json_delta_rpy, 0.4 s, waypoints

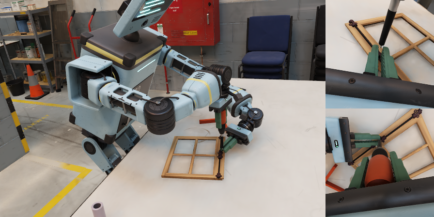R 503 -66 179, 0 0 -100, -21 -98 -1, 38. L 509 -53 48, -47 -82 -34, -87 50 0, 7. Base. Camera 775 -1096 755, -41 81 -42, 91 41 -11

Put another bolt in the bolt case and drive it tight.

{"right": {"position": {"x": 0.1, "y": -0.7, "z": -0.1}, "grip": 0.00}, "left": {"position": {"x": -43.4, "y": 48.3, "z": -6.8}, "rotation": {"roll": 11.0, "pitch": -6.3, "yaw": -0.5}, "grip": 0.08}, "base": {"forward": -0.2, "left": 0.0, "turn_left": 0.0}}
